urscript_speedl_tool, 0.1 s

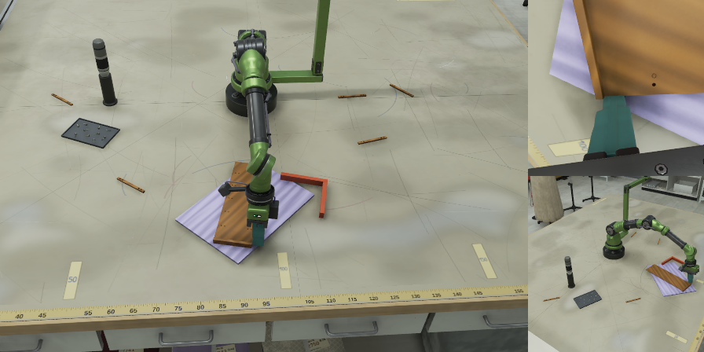R 11 1058 895, -1 98 -20, 10 20 97, 0. Camera 1079, 2 68 73, 100 -2 0

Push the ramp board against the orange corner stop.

speedl(in_tool([-0.006, 0.001, 0.002, 0.00, 0.00, 0.00]), a=5)
rq_move(255)
